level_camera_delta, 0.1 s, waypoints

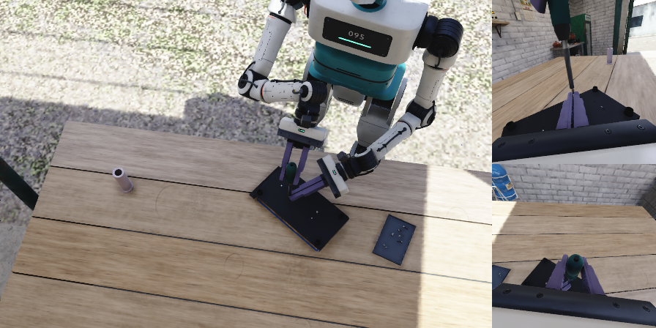R 73 1382 655, -25 69 -67, -93 1 36, 31. L 91 1558 674, -90 27 -35, -36 0 93, 2. Base. Camera 1661, -3 89 45, 100 4 0

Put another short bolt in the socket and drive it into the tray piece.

R500502500501499500490 L501500500500500500498 B500500500
